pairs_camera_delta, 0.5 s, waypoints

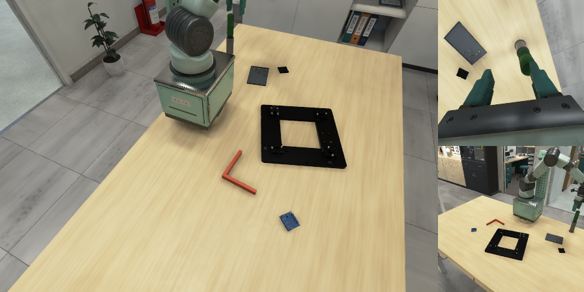R 76 -632 1098, -1 64 77, -76 -50 41, 62. Camera 743, -1 -61 -79

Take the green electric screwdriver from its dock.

position x=-20 y=-16 z=+24 rotation rx=+2.1 ry=+5.4 rz=+4.7
